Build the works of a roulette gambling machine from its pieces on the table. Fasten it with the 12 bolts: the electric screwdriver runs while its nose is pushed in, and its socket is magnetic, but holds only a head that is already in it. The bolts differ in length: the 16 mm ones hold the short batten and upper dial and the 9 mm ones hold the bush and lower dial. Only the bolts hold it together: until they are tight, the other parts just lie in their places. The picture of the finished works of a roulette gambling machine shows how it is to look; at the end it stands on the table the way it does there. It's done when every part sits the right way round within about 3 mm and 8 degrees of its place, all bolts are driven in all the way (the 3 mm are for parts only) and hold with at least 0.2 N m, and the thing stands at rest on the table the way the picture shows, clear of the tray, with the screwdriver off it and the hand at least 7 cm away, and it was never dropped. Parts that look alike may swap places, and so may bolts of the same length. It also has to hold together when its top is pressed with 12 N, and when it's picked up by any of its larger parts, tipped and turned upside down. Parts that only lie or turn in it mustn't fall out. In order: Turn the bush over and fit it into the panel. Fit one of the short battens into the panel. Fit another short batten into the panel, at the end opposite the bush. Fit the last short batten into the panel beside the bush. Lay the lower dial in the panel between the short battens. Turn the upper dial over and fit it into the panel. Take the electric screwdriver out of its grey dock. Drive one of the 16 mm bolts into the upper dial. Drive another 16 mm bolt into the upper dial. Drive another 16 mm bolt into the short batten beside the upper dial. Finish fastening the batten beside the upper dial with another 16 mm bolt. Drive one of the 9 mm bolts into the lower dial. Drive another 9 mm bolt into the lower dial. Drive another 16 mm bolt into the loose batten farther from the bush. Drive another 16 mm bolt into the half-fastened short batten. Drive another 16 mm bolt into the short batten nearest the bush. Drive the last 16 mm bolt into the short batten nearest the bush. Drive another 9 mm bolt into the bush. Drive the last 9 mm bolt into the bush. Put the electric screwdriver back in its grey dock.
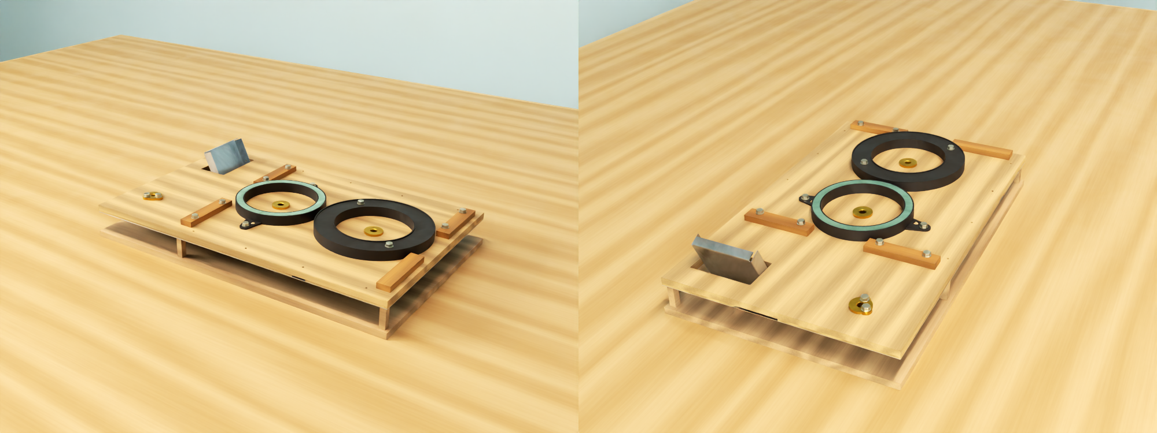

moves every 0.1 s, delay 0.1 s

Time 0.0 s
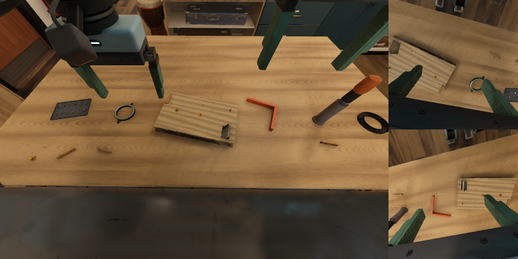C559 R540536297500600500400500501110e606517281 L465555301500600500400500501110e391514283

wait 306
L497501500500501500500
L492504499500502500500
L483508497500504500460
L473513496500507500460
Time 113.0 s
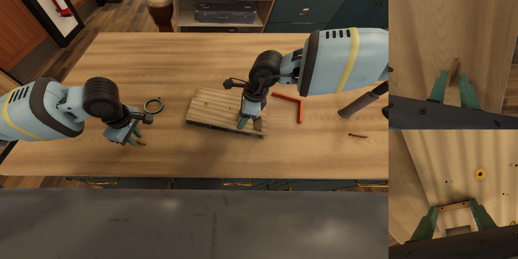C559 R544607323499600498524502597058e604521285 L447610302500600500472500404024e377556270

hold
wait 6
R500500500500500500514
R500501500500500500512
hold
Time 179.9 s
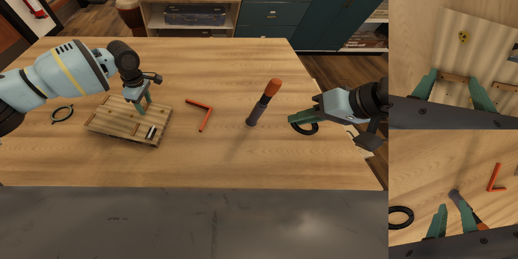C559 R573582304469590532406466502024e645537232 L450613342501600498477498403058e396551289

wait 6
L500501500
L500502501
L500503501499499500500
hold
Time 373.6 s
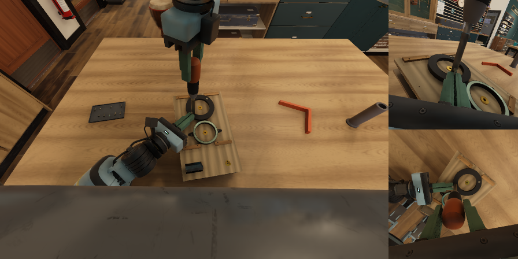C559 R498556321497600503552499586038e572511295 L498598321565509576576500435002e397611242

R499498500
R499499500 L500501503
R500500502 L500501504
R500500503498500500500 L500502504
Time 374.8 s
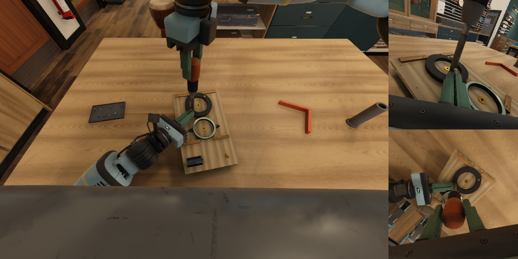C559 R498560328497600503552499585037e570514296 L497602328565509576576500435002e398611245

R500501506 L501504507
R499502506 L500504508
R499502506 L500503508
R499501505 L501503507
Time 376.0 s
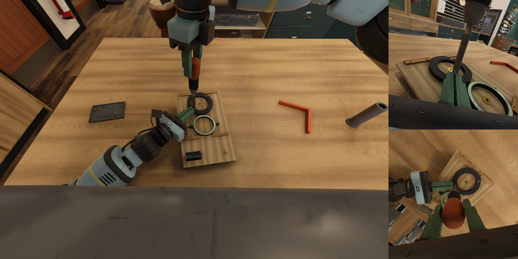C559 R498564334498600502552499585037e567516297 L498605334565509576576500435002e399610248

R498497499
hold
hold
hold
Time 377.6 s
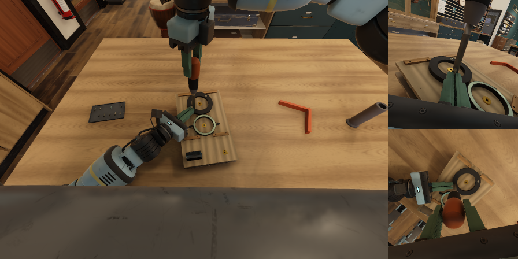C559 R498563334498600502552499585037e567516297 L497605334565509576576500435002e400610248

hold
hold
hold
hold
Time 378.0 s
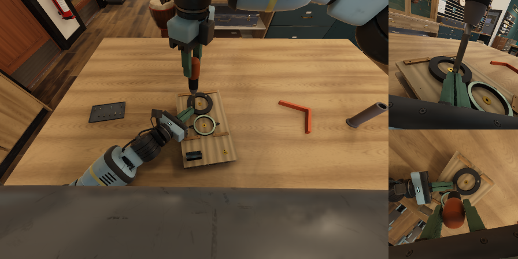C559 R498563334498600502552499585037e567516297 L497605334565509576576500435002e400610248

hold
hold
hold
hold
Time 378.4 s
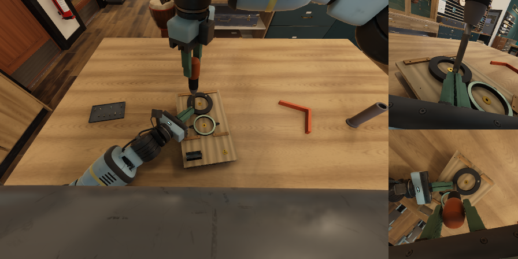C559 R498563334498600502552499585037e567516297 L497605334565509576576500435002e400610248

hold
hold
hold
hold
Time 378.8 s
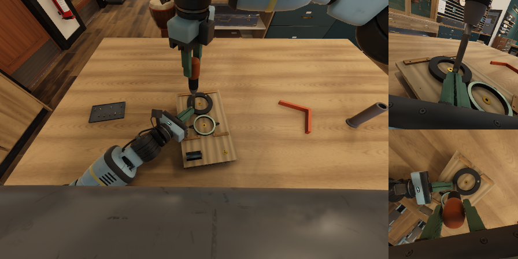C559 R498563334498600502552499585037e567516297 L497605334565509576576500435002e400610248

hold
hold
hold
hold
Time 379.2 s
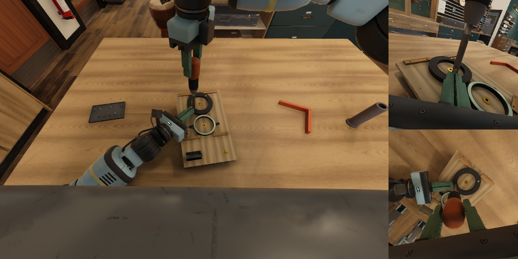C559 R498563334498600502552499585037e567516297 L498605334565509576576500435002e400610248

hold
L500499500
R499498499
R499499500 L500498500
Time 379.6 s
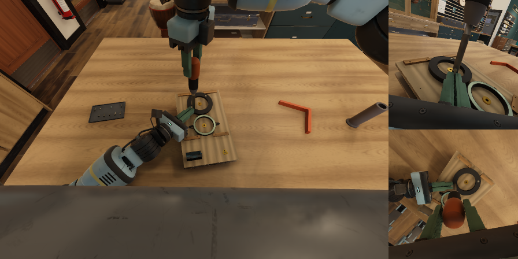C559 R498563334498600502552500585037e567516297 L497605334565509576576500435002e400610248

R499500502498500501500 L500497500
R498501503 L499496499
R498502503498500501500 L499496499
R498501504498500500500 L499496499
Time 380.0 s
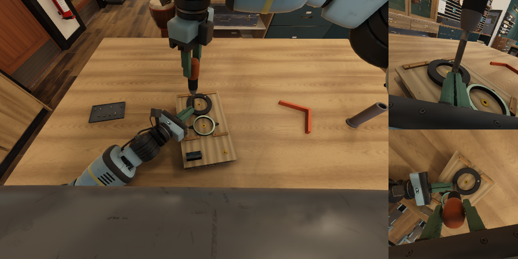C559 R498565335497600499552502585037e565518297 L497604334565509576576500435002e399610248

R498502504498500500500 L499495498
R498503505498500500500 L498495497
R499503506498500499500 L498495497
R498503505498500499500 L498495498
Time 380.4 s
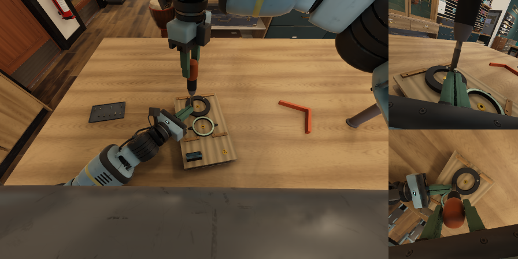C559 R497567338498600495552505585037e562520298 L496602333565509576576500435002e398609249

R498504505498500499500 L498495498
R498504504498500499500 L498495498
R498503504498500499500 L499495498
R498502504498500499500 L499496498
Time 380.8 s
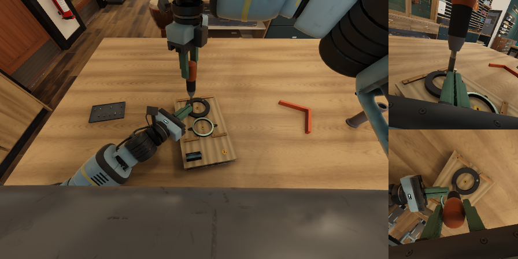C559 R496570340500600491552508585037e558522298 L496600332565509576576500435002e396608249

R498503504498500499500 L499496498
R499503504498500500500 L499496499
R499504504499500500500 L499497499
R498504503499500500500 L499498499
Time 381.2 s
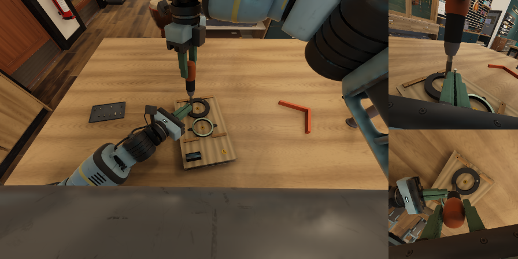C559 R495571341501599489552509585037e554523299 L495598332565509576576500435002e396607250

R499504503
R499504502 L500499500
hold
hold
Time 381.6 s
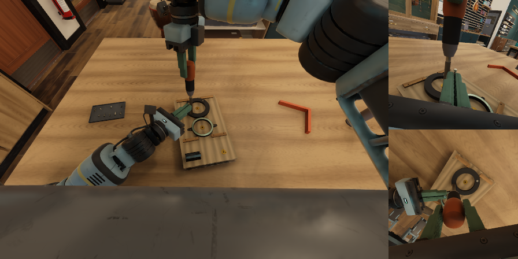C559 R495571342502599488552509585037e552523299 L495598332565509576576500435002e395607250

hold
hold
hold
hold
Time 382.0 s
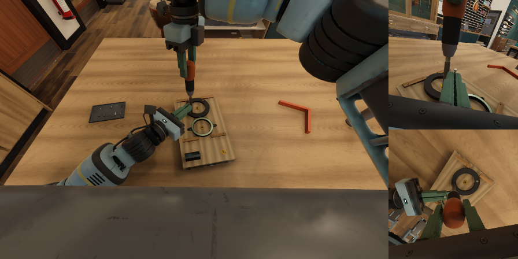C559 R495571342502599488552509585037e552523299 L495598332565509576576500435002e395607250

hold
hold
hold
hold
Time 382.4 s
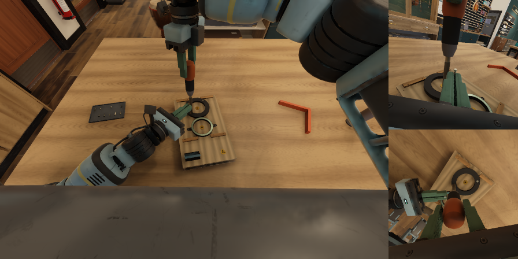C559 R495571342501599488552510585037e552523299 L495598332565509576576500435002e395607250

hold
hold
hold
hold
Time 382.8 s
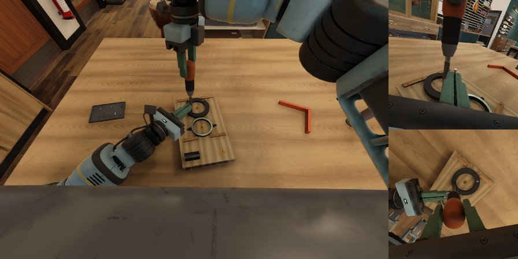C559 R495571342501599488552509585037e552523299 L495598332565509576576500435002e395607250

hold
hold
hold
hold
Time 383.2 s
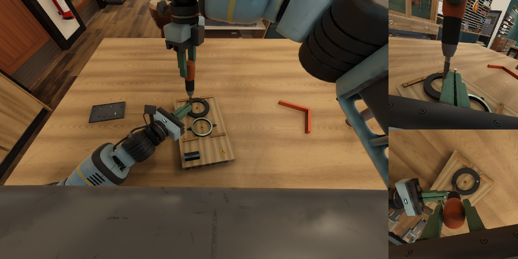C559 R495571342501599488552510585037e552523299 L495598332565509576576500435002e395607250

hold
hold
hold
hold
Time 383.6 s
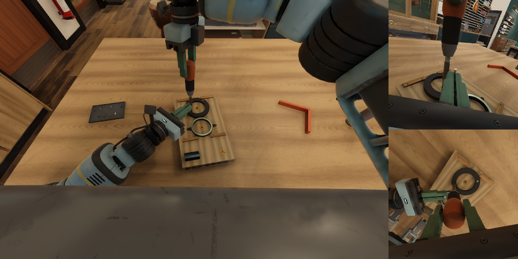C559 R495571342501599488552510585037e552523299 L495598332565509576576500435002e395607250

hold
hold
hold
hold
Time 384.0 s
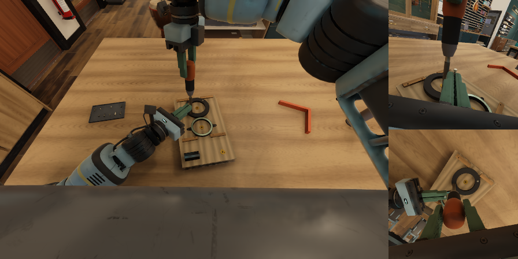C559 R495571342501599488552510585037e552523299 L495598332565509576576500435002e395607250

hold
hold
hold
hold
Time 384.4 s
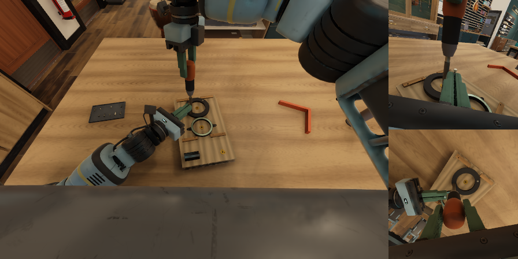C559 R495571342501599487552510585037e552524299 L495598332565509576576500435002e395607250

hold
hold
hold
hold
